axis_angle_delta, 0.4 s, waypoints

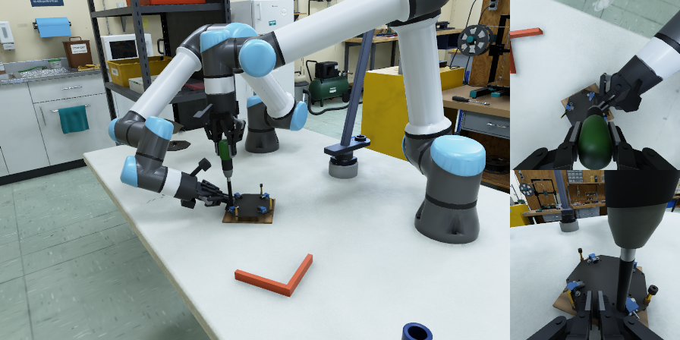R 466 -15 804, -85 28 -45, 34 94 -5, 7. L 466 8 967, 1 6 -100, 37 -93 -5, 36. Camera 917 860 1295, -50 -78 -38, -83 55 -5

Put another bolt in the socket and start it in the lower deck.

right position: -0.1 0.0 -0.5; rotation: -0.73 -0.63 0.27 0.6; gripper: 0.8
left position: 0.0 0.0 0.4; rotation: -0.98 -0.06 0.18 0.1; gripper: 2.6
